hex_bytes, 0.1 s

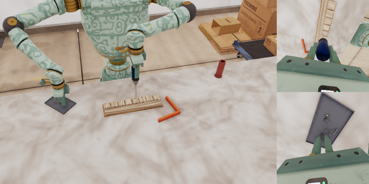R -398 926 894, 0 100 0, -7 0 100, 13. L -11 724 899, 0 100 0, -23 0 97, 37. Base. Camera 1711, 0 69 73, 100 0 0

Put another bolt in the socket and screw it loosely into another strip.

8077FE81D800800800E1B800800800800800800C13800800800
